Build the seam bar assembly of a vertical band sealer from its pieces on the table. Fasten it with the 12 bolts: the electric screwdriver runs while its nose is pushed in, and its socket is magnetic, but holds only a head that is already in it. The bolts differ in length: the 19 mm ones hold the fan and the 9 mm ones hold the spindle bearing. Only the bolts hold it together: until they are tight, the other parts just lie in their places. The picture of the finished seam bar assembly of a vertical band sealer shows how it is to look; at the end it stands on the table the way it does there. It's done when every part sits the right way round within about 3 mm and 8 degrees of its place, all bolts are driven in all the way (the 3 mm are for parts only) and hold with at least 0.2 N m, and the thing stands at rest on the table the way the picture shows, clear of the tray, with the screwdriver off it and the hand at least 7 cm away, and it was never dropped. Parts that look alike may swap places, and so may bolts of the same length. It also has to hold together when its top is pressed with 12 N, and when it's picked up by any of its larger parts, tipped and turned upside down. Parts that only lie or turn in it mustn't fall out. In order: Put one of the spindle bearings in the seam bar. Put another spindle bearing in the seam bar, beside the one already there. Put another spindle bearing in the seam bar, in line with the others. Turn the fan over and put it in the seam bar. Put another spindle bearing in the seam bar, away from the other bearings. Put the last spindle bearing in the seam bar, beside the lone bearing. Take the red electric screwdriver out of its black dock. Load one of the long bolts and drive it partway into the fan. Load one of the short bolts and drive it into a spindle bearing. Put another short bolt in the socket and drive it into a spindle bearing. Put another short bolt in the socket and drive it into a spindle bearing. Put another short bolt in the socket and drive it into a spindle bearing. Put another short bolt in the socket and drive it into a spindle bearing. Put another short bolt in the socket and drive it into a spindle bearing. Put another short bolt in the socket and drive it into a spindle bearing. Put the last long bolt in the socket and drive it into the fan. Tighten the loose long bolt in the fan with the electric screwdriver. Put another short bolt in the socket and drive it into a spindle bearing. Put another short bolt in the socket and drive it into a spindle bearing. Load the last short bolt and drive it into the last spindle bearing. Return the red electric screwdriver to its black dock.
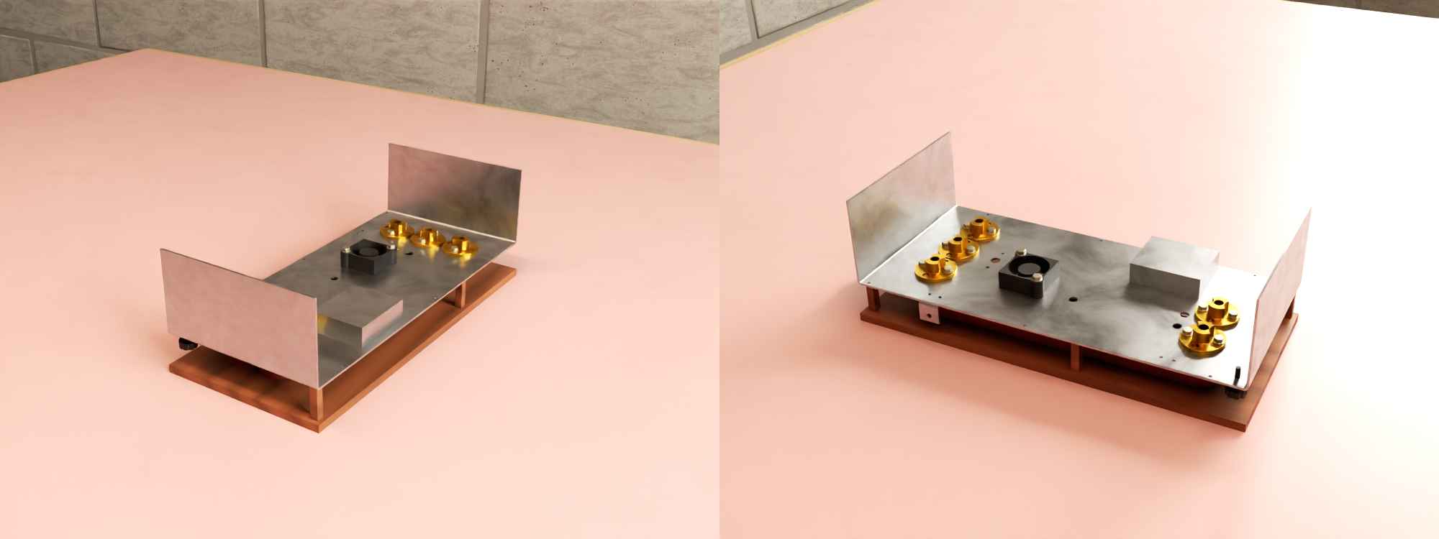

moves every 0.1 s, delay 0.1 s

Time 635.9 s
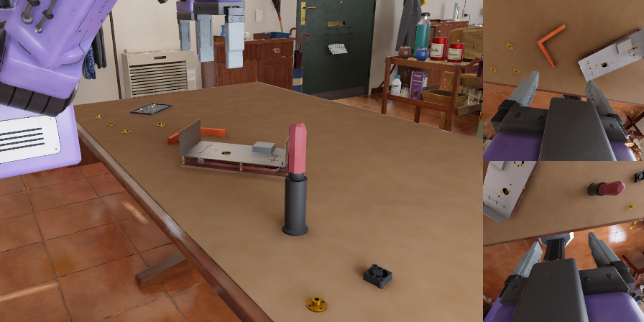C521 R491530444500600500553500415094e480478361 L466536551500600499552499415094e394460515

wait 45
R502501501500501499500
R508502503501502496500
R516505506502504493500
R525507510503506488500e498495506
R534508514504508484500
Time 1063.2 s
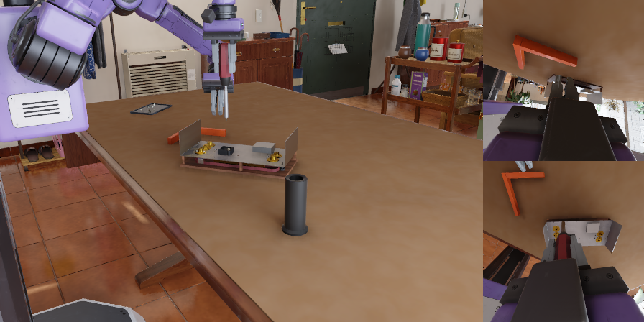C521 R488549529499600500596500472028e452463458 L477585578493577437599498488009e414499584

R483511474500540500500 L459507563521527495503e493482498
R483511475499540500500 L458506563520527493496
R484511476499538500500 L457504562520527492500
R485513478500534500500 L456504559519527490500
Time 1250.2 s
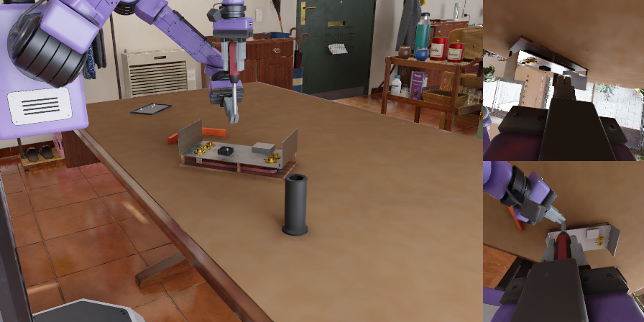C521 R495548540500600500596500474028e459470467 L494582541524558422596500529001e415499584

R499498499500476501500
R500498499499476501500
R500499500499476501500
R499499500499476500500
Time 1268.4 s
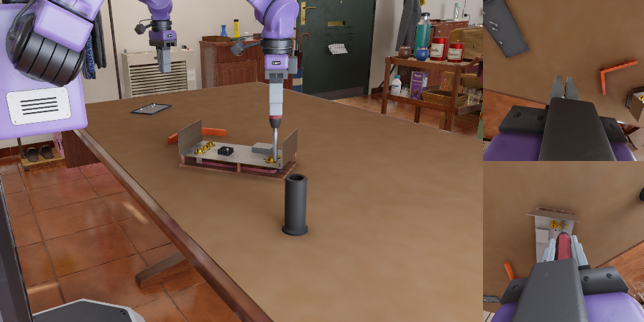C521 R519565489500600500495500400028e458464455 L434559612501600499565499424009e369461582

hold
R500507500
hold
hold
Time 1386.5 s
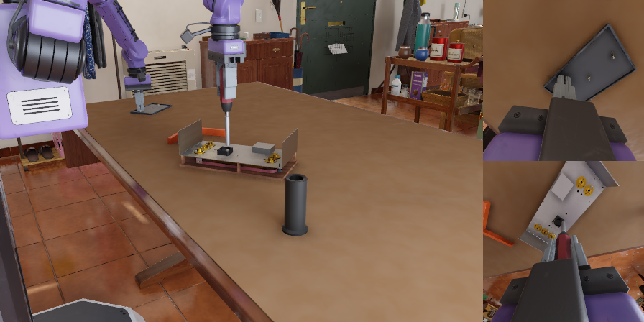C521 R491558501499600500545501411028e439455455 L402601651500600502597500522002e377481602

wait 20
R500498504 L500499499
R501496509500501500500 L500497499
R502491518500503500500 L500494499
R504487525500504500500 L500490499
R506482535500505500500 L504488497499500500500
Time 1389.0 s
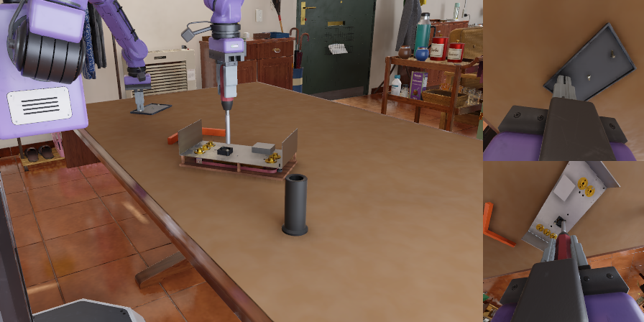C521 R491556505499600500544501410028e439456457 L402600650500600503597500522002e377480601

R506479543500506500500 L509487495497500499500
R508477549500507500500 L520488488494500499500
R508477551500508500500e511514523 L531490482491500498500
R508479547500507499500 L543492474487499497500
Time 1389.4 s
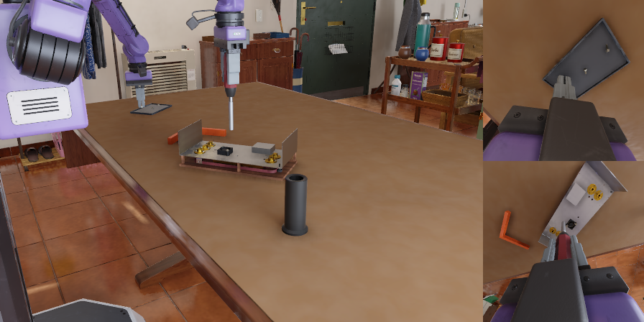C521 R494549519499600500537500407028e441460466 L405596648501600499597500522002e378479600

R507483541501507499500 L552494467484499496500
R505488532501505499500e511512515 L558494463482499496500
R503493524501504500500 L560494461482499495500
R502498514e512507504 L559494458481499495500
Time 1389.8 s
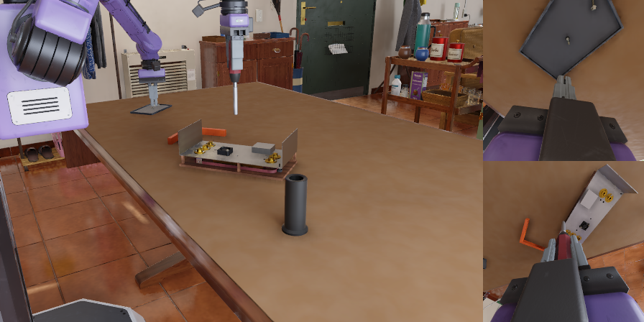C521 R496544532500600500530500405028e445464471 L422594638504598482597500523002e382483601

R501501507 L556495456481499495500
Re507502498 L553495453481499495500
L551495451481499495500
L550495449482499495500
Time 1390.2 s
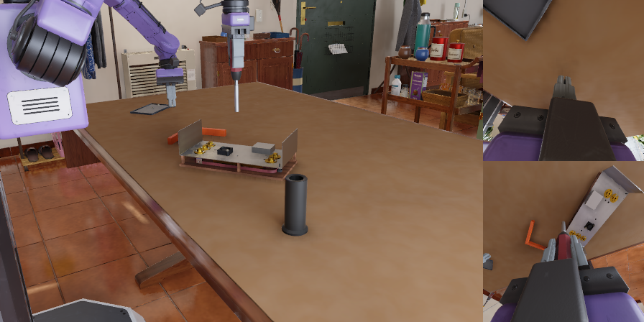C521 R496545534500600500529500404028e447465471 L440592624509592462597500524002e387488602

L550495447481499495500
R500499500 L549494446481499494500
L547492445481498494500
L544492445482498494500
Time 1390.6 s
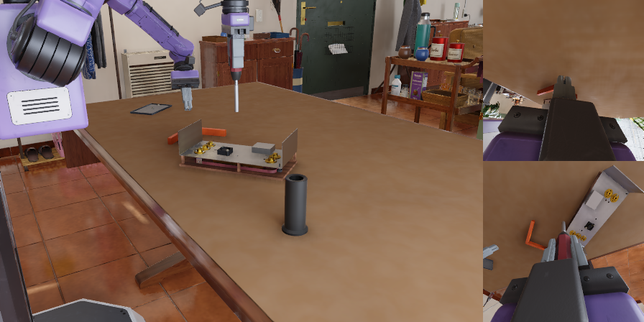C521 R496545534500600500529501404028e447465471 L457590607514581444597500525002e393495602

L542492444482498495500
L540493443482499495500
L540493442481499495500
L538493441481499494500
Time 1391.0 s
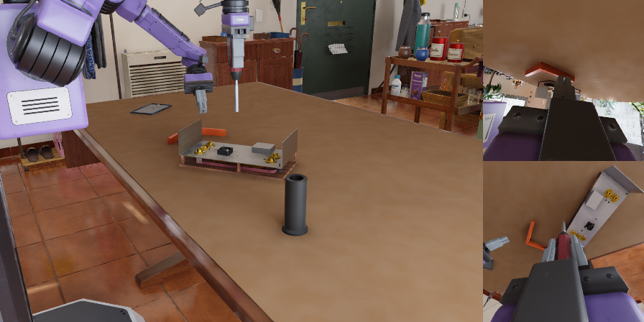C521 R496545535500600500529500404028e447465471 L470587589519568429597500526002e399501601

L535491439481498494500
L532491437481498494500
L530490436482498495500
L528492436482499495500
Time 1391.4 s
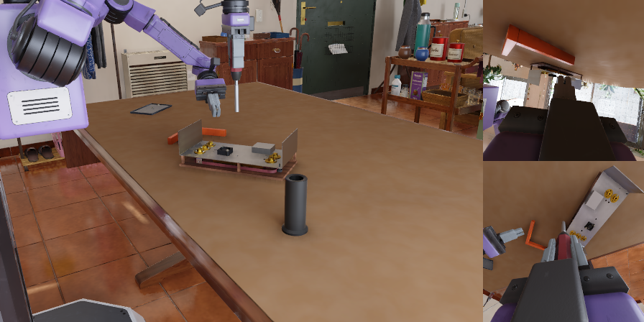C521 R496545535500600500529500404028e447465471 L482585569524550417596500527002e404508599

L526492438483499495500
L522494444485499495500
L519495452488498496500
L514497462491499497500
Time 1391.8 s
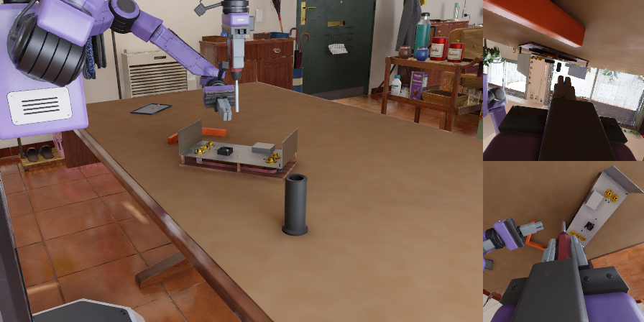C521 R496545535500600500529500404028e447465471 L490582550526533409596500528002e409514596

L510498472
L506499482
L504499489
hold
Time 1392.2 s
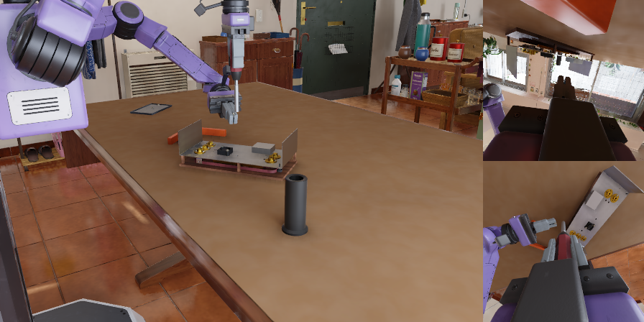C521 R496545535500600500529500404028e447465471 L494581541528526408596500529002e412517594

hold
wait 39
R500499501
R499500503
R498500506
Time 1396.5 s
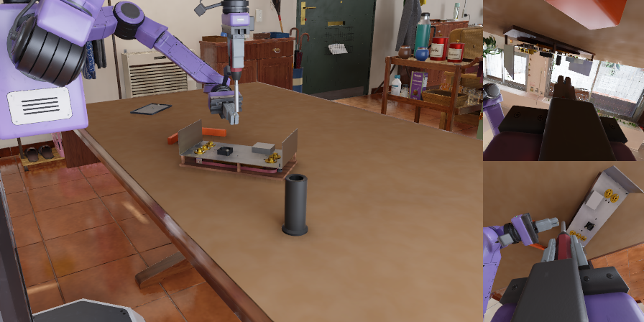C521 R496545535500600500529501404028e447465471 L494581540528526408596500529002e412517594

R496501509
R495500511
R496502510
R497502508
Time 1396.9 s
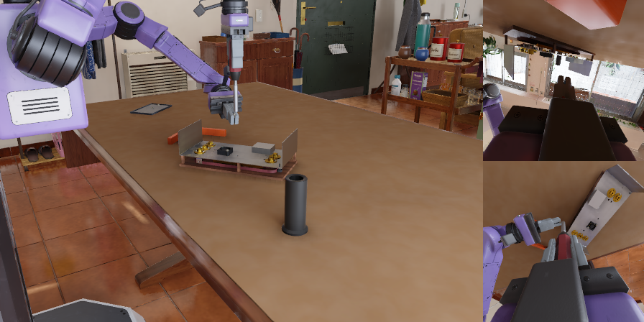C521 R495545538499600500529500404028e447466473 L494581540528526408596500529002e412517594

R498504504
R499504502 L500499500
R499504500
hold
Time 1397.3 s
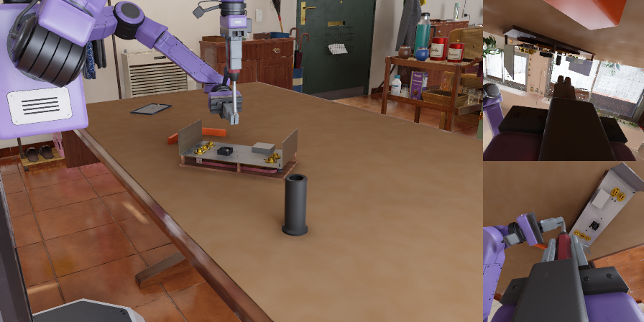C521 R495547539500600500529501404028e447467474 L494581540528526408596500529002e412517594

R500501500
hold
hold
hold
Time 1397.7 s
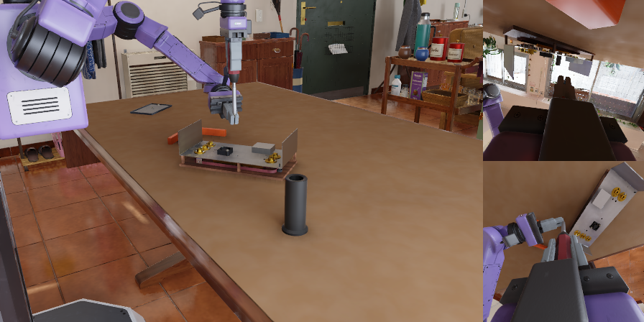C521 R495547539499600500529500404028e447467474 L494581540528527408596500529002e412517594

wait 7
R499500499500499500500
R499500499500494500500
R499500499500489500500
R500500500500483500500
